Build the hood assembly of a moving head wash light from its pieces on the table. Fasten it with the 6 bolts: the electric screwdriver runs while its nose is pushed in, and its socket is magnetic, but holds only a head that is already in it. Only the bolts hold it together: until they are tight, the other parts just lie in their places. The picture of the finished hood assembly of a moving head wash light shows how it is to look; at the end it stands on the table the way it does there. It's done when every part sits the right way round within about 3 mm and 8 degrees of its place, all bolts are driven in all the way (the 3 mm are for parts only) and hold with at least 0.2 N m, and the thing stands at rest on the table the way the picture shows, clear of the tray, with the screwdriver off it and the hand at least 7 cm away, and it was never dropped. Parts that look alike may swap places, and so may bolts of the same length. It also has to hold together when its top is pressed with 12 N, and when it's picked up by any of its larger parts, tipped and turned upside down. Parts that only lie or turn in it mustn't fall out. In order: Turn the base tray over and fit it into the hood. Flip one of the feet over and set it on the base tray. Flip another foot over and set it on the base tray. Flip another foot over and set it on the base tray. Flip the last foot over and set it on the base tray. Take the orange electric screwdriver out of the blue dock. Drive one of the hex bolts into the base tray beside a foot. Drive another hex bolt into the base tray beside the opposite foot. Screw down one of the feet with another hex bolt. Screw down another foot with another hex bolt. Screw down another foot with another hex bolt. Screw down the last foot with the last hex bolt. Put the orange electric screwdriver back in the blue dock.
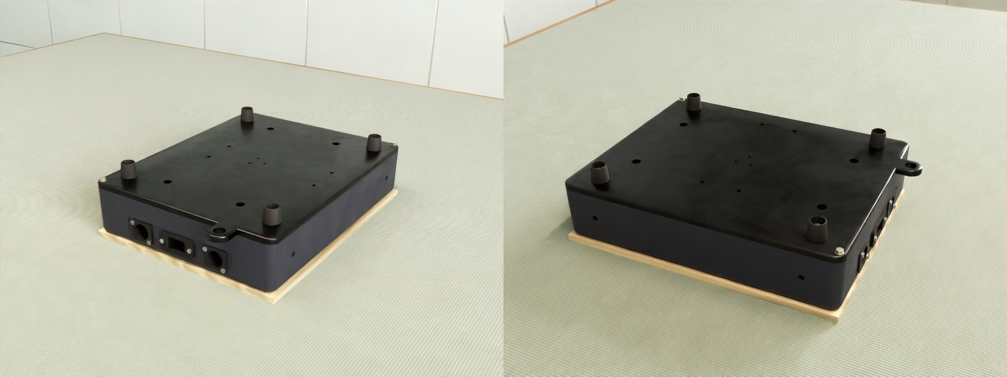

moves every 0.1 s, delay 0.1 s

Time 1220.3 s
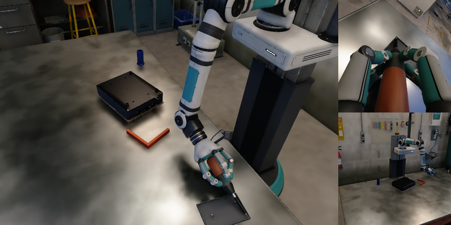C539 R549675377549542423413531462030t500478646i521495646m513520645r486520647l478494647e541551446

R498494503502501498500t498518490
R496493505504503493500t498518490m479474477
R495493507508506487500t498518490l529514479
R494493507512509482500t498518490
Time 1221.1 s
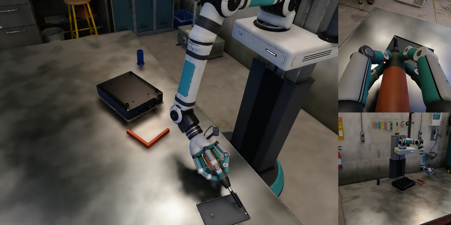C539 R545671381550542425426566487030t500478646i522494646m513520646r487520647l478494647e539548449

R498497504505504492500t498518490
Rt498518490
Rt498518490
Rt498518490
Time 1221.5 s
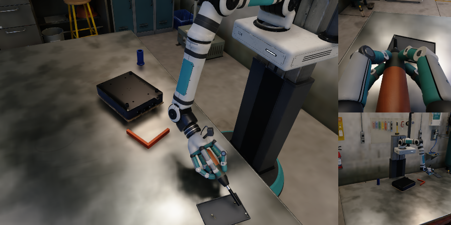C539 R545671382551542425432573495030t500478646i522494646m513520646r487520647l478494647e538548450

Rt498518490
Rt498518490
Rt498518490
Rt498518490
Rt498518490
Rt498518490m478474478
Rt498518490i475510484
Rt498518490r523471474
Rt498518490
Rt498518490
Rt498518490
Rt498518490
Rt498518491
Rt498518491
Rt498518491l531513478
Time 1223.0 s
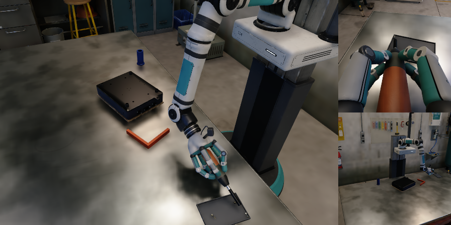C539 R545671382551542425432573495030t500478646i522494646m514520646r487520647l478494646e538548450

Rt498518490
Rt498518490
Rt498518490l530513478
Rt498518490i475510485
Rt498518490
Rt498518490l531513478
Rt498518490
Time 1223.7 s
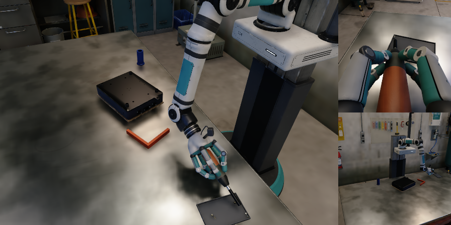C539 R545671382551542425432573495030t500478646i522494646m514520646r487520647l478494646e538548450

Rt498518490
Rt498518490
Rt498518490
Rt498518490
Rt498518490
Rt498518490
Rt498518490
Rt498518490
Rt498518490
Rt498518490
Rt498518490m478475478
Rt498518490
Rt498518490r522470474
Rt498518490
R501499501t498518490
R502500500501499501500t498518490
R503501499t498518490
R502500499501499500500t498518490
Rt498518490
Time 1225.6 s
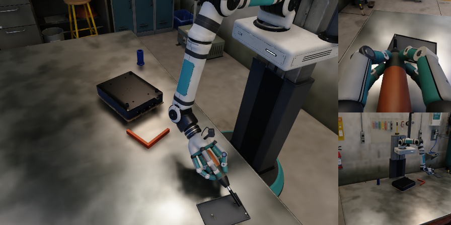C539 R545672381551543426432573495030t500478646i522494646m514520646r487520647l478494646e539548449

Rt498518490
Rt498518490
Rt498518490
Rt498518490
Rt498518490
Rt498518490
Rt498518490
Rt498518490
Rt498518490
Rt498518490
Rt498518490
Rt498518489l531512477
Rt498518489
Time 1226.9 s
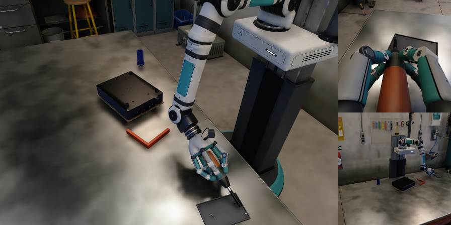C539 R545672381552543426432573495030t500478646i522494646m514520646r487520647l478494646e539548449

Rt498518490
Rt498518490l530512479
Rt498518490
Rt498518490l530512478
Rt498518490
Rt498518490
Rt498518490
Rt498518490r523471473
Rt498518490
Rt498518490
Rt498518490
Rt498518490
R502499499t498518490
R504500496t498518490
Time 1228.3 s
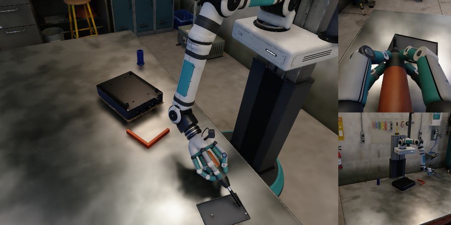C539 R546672381552543426432573495030t500478646i522494646m514520646r487520647l478494646e539549449

R505502494t498518490
R505503495t498518490
R505502496t498518490
R505501497t498518490
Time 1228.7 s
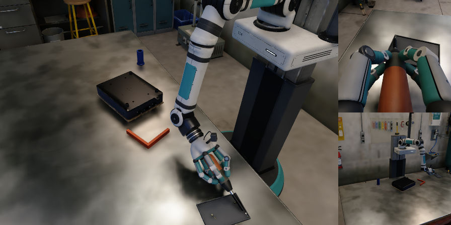C539 R548674378552543426432573495030t500478646i522494646m514520646r487520647l478494646e540550447

R505500498t498518490
R504499498t498518490l531512478
R503499498501501499500t498518490
R502499498503502496500t498518490
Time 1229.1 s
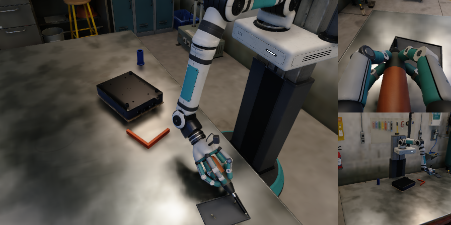C539 R549674376551543426432574496030t500478646i522494646m514520646r487520647l478494646e541551446

R502499500508506489500t498518490l530512478
R502499500513510481500t498518490
R501499500516512476500t498518490l531512478
R501499500516512476500t498518490
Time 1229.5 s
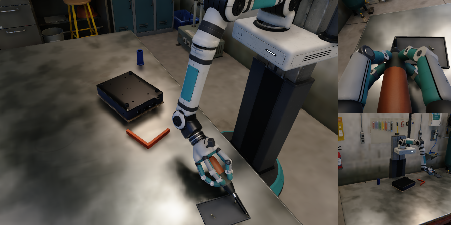C539 R549674376552543426449585513030t500478646i522494646m514520646r487520647l478494646e541551446

R501498500511509484500t498518490
R501498500504503494500t498518491
R502498500495496507500t498518491
R502499501487490519500t498518490r522470473
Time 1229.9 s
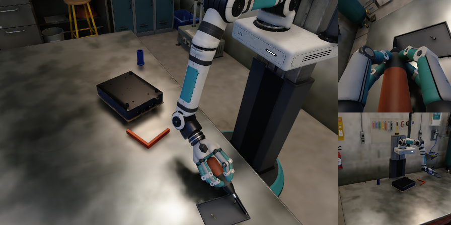C539 R549674376552542426466590527030t500478646i522494646m514520646r487520647l478494646e541551446

R502499501484487525500t498518490
R502499501483486526500t498518490
R502499500483485526500t498518490l530512478
R502499500483485526500t498518490l530512479
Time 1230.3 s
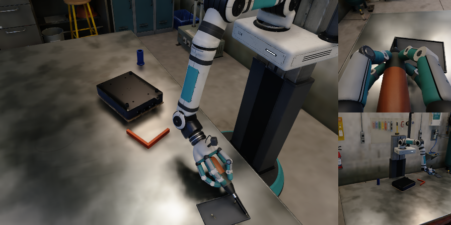C539 R549674376551542425432573494030t500478646i522494646m513520646r487520647l478494646e541551446

R502499500484486526500t498518490
R502498500484486526500t498518490i475509485
R502498500486488523500t498518490
R502499500489490518500t498518490
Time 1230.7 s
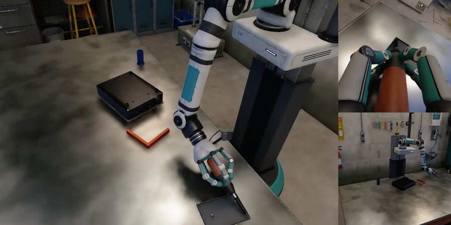C539 R549674376551543425416544468030t500478646i522495646m513520646r486520647l478494647e542551446

R501498501494494511500t498518490
R500496502498498504500t498518490m479475479l530514478
R499495504501501498500t498518490i475508485
R497494506503502495500t498518490
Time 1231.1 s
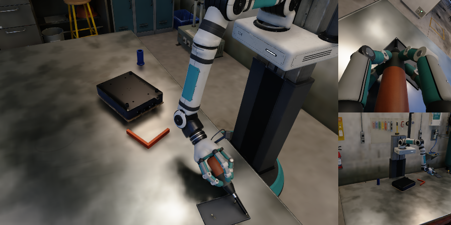C539 R549674377550543425414532461030t500478646i522494646m513520645r486520647l478494647e542550446

R495493507508506489500t498518490r524471473
R494492507512509483500t498518490
R493493507513510480500t498518490
R493494508513511480500t498518490
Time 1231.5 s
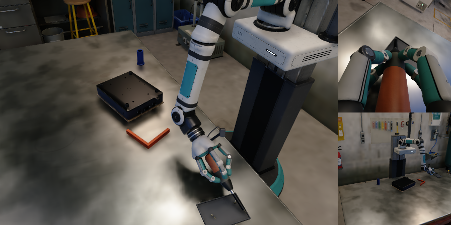C539 R546671379551544426420555477030t500478646i522494646m513520646r487520647l478494647e540548448

R495495508512510482500t498518490i475509485l531513477
R496495506509508486500t498518490
R498497504505504492500t498518490
R499498502502501497500t498518490
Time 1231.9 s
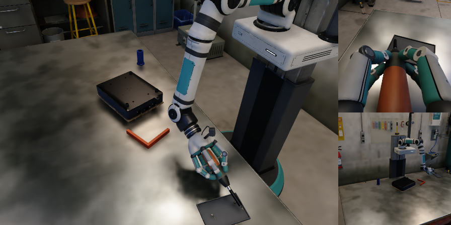C539 R545670381552543426431573495030t500478646i522494646m514520646r487520647l478494646e539547450

Rt498518490
Rt498518490r522470474
Rt498518490
Rt498518490l531512478
Rt498518490
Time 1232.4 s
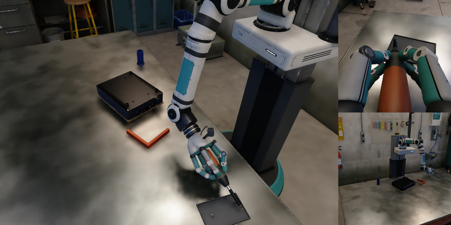C539 R544670381552543426432573495030t500478646i522494646m514520646r487520647l478494646e539547450

Rt498518490
Rt498518490
Rt498518490
Rt498518490
Rt498518490
Rt498518490
Rt498518490
Rt498518490
Rt498518490
Rt498518490
Rt498518490i475510485
Rt498518490
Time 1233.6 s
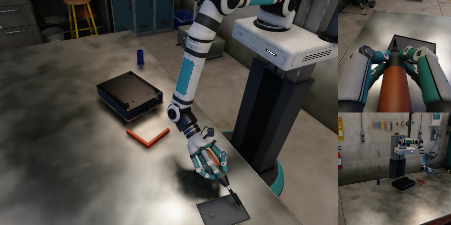C539 R544670381552543426432573495030t500478646i522494646m514520646r487520647l478494646e539547450

Rt498518490
Rt498518490
Rt498518490
Rt498518490
Rt498518490
Rt498518490i474510484
Rt498518490
Rt498518490l531511478
Rt498518490
Rt498518490m478476479
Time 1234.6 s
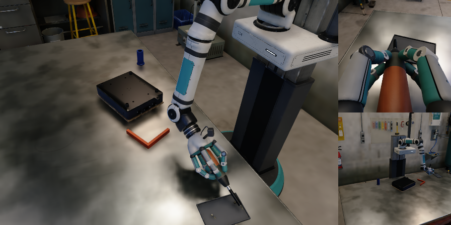C539 R544670381552543426432573495030t500478646i522494646m514520646r487520647l478494646e539547450

Rt498518490
Rt498518490
Rt498518490l530512478
Rt498518490
Rt498518490
Rt498518490
Rt498518490i474509484
Rt498518490
Rt498518490
Rt498518490
Rt498518490
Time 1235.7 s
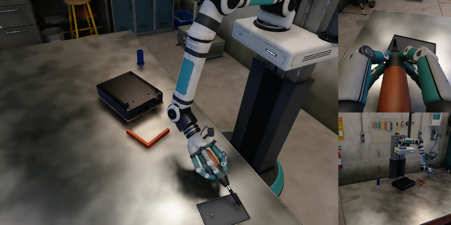C539 R544670381552543426432573495030t500478646i522494646m513520646r487520647l478494646e539547450

Rt498518490
Rt498518490
Rt498518490
Rt498518490
Rt498518490l530513478
Rt498518490
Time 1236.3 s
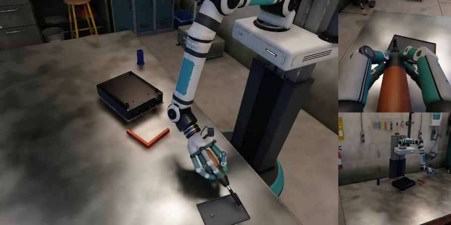C539 R544670381552543426432573495030t500478646i522494646m513520646r487520647l478494646e539547450

Rt498518490
Rt498518490
Rt498518490
Rt498518490
Rt498518490
Rt498518490
R500497504501501500500t498518490
R496493513504502498500t498518490
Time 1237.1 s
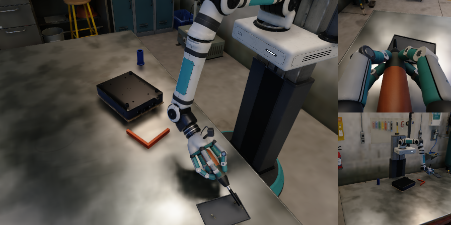C539 R544670381552543426432573495030t500478646i522494646m514520646r487520647l478494646e539547450

R492489521507503497500t498518490
R489488524509504497500t498518489l530512478
R488487526510505497500t498518490
R485483534514507495500t498518490
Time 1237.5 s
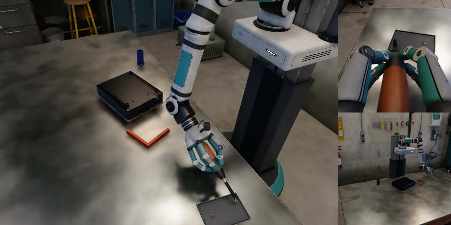C539 R541668388550548428434575505030t500478646i522494646m514520646r487520647l478494646e537541454

R482479541517509494500t498518490
R480477545518510494500t498518490
R480477546518511494500t498518490
R480477546518511495500t498518489
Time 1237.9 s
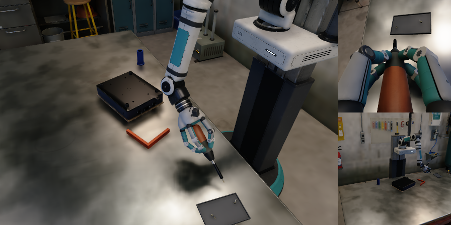C539 R534660404546560435442576530030t500478646i522494646m514520646r487520647l478494646e537527464

R480478545518512495500t498518490
R480479545518513496500t498518490
R480479546518514496500t498518490
R479479546518515496500t498518490
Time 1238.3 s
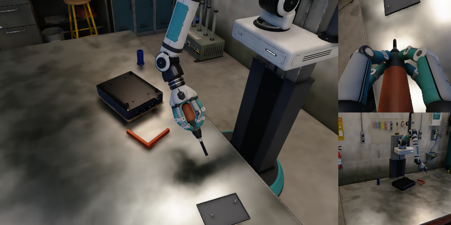C539 R525652423539573444455568558030t500478646i522494646m514520646r487520647l478494646e540514476

R479479546518516497500t498518490
R479480546518516498500t498518490r523471473l531512478
R479480546518517498500t498518490
R478481546517517499500t498518490
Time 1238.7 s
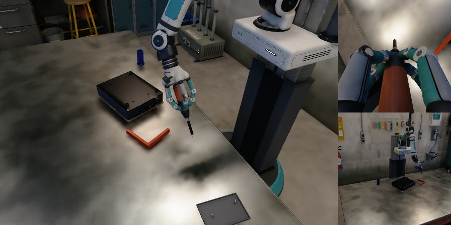C539 R515644443531585456475551582030t500478646i522494646m514520646r487520647l479494646e545503486

R478483547517518500500t498518490i473510483r523471474
R480484547517519501500t498518490
R481484547516520501500t498518490
R480483547516520502500t498518490
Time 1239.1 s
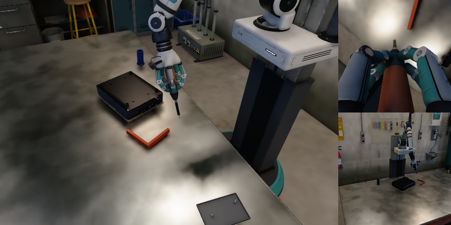C539 R506638463521593471499530595030t500478646i522494646m514519646r487520646l479494646e551496493

R479483548516520503500t498518490
R478485548515521505500t498518490
R478489547514521505500t498518490l531511478
R480493544513520505500t498518490
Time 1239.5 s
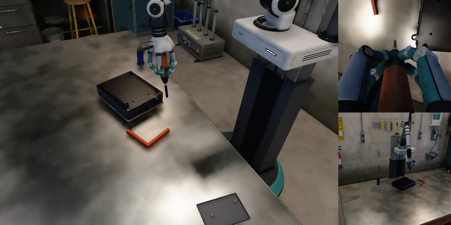C539 R496631486509599489531508595030t500478646i522493646m514519646r487520646l479494646e556492500

R484497537511517505500t498519490
R491504522507510504500t498519489
R497508509503504502500t498519489
Rt498519489i473511482
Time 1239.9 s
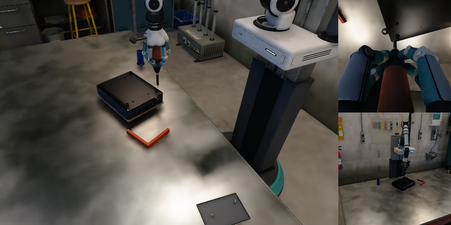C539 R490631499503600500549499587030t500478646i522493647m514519646r487519646l479494646e555492502

Rt498519490
Rt498519490
Rt498519489
Rt498519489
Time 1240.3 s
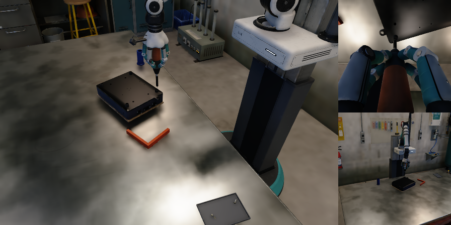C539 R490633499502600500550499587030t500478646i522493647m514519646r487519646l479494646e554493502

Rt498519489
Rt498519489
Rt498519489
Rt498519490
Rt498519490l531511478
Rt498519489
Rt498519489
Rt498519489
Rt498519489
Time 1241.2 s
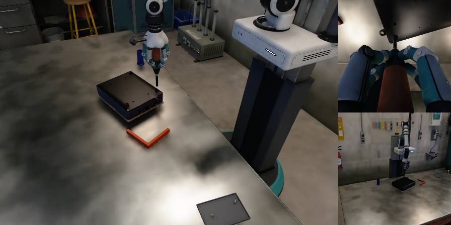C539 R490633499502600500550499587030t500478646i522493647m514519646r487519646l479494646e554493502

Rt498519489
Rt498519489i472511481
Rt498519489r522472475
Rt499519489
Rt499519489i472512481m477477479
Rt499519489
Rt499519489
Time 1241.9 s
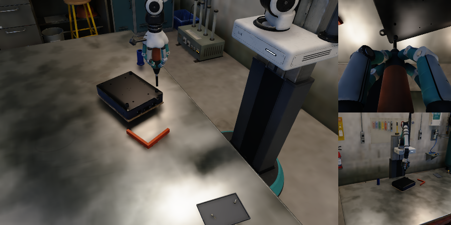C539 R490633499502600500550499587030t500478646i522494647m514520646r487519646l479494646e554493502

Rt499519489i472511481r523472475
Rt499519489
Rt499519489
Rt499519489
Rt499519489
Rt499519490
Rt499519490
Rt499519489
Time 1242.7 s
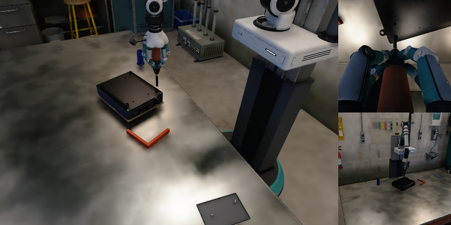C539 R490633499502600500550499587030t500478646i522494646m514520646r487519646l479494646e554493502

Rt499519489
Rt499519489
Rt499519489r523473475
Rt499519489
Rt499519489i471511480
Rt499519489
Rt499519489
Rt499519489
Rt499519489l530511478
Rt499519489l530511479
Rt499519489
Rt499519489
Rt499519489
Rt499519489
Rt499519489m478476479
Rt499519489
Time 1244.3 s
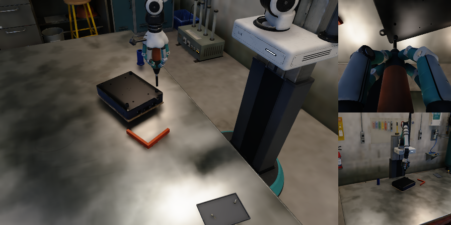C539 R490633499502600500550499587030t500478646i522494646m514520646r487519646l479494646e554493502

Rt499519489r524473476
Rt499519489
Rt499519489
Rt499519489
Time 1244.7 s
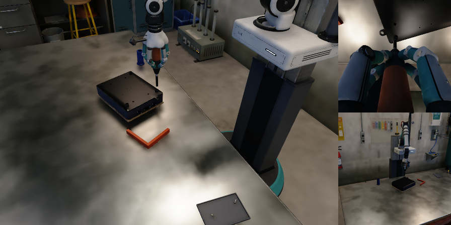C539 R490633499502600500550499587030t500478646i522494646m514520646r487519646l479494646e554493502

Rt499519489
Rt499519489
Rt499519489
Rt499519489
Rt499519489
Rt499519489i470511479
Rt499519489m478476480
Rt499519489
Rt499519489r523473476
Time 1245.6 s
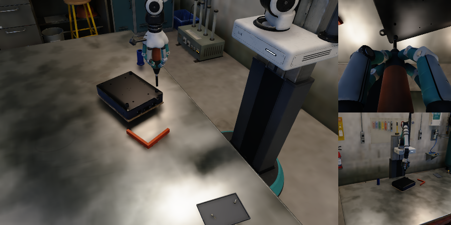C539 R490633499502600500550499587030t500478646i522494646m514520646r487520646l479494646e554493502

Rt499519489m478476479
Rt499519489
Rt499519489
Rt499519489
Rt499519489
Rt499519489
Rt499519489i470512479
Rt499519489
Rt499519489
Rt499519489
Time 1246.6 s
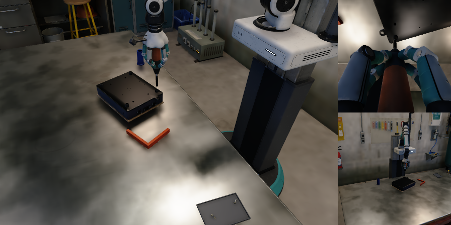C539 R490633499502600500550499587030t500478646i522494646m514520646r487520646l479494646e554493502

Rt499519489
Rt499519489
Rt499519489
Rt499519489
Rt499519489
Rt499519489
Rt499519489i470512478l530510480
Rt499519489
Rt499519489
Rt499519489
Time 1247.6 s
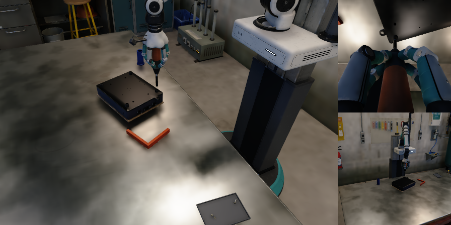C539 R490633499502600500550499587030t500478646i522494646m514520646r487520646l479494646e554493502

Rt499519489
Rt499519489
Rt499519489
Rt499519489
Rt499519489
Rt499519489
Rt499519489
Rt499519489r523473477
Rt499519489
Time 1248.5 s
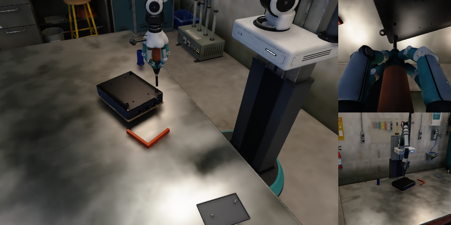C539 R490633499502600500550499587030t500478646i522494646m514520646r487520646l479494646e554493502

Rt499519489l529510480
Rt499519489
Rt499519489
Rt499519489
Rt499519489
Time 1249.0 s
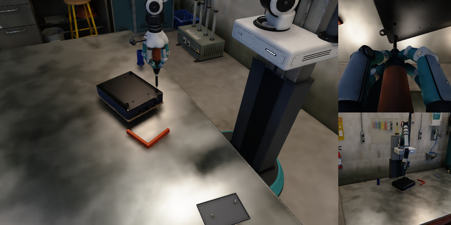C539 R490633499502600500550499587030t500478646i522494646m514520646r487520647l479494646e554493502

Rt499519489
Rt499519489
Rt499519489
Rt499519489
Rt499519489
Rt499519489
Rt499519489
Rt499519489
Rt499519489
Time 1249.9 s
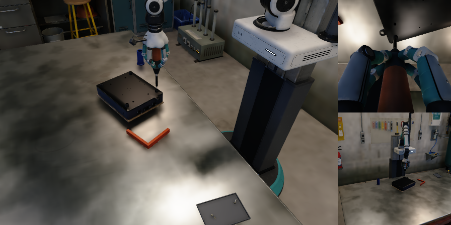C539 R490633499502600500550499587030t500478646i522494646m514520646r487520647l479494646e554493502

Rt499519489
Rt499519489
Rt499519489
Rt499519489
Rt499519489
Rt499519489
Rt499519489r524474476
Rt499519489
Rt499519489
R501499501t499519489
R501501502501500501500t499519490
R501502502t499519490
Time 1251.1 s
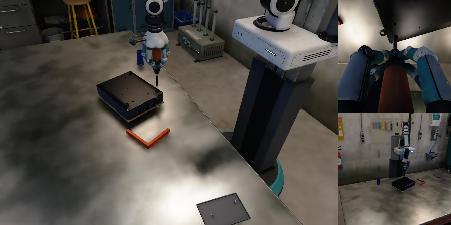C539 R490633499502600500550499587030t500478646i522494646m514520646r487520647l479494646e554493502

R501502501500500501500t499519490
R501501501t499519490
R502501501t499519489
R502502501t499519489
